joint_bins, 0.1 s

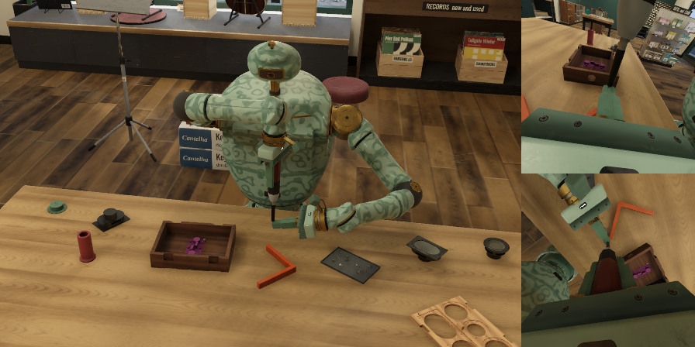R joints 135 1 -91 76 -104 118 -37, 510 48 247, 1 0 -100, 95 -30 1, 31. L joints 60 47 -50 108 -72 57 -80, 512 61 95, -1 -97 -24, -100 1 0, 0. Torso joints 156. Base. Camera 1918 236 1089, -86 -14 -50, -16 99 1

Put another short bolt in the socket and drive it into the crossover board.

128 128 128 128 128 128 128 50 128 128 128 128 128 128 128 0 128 128 128 128
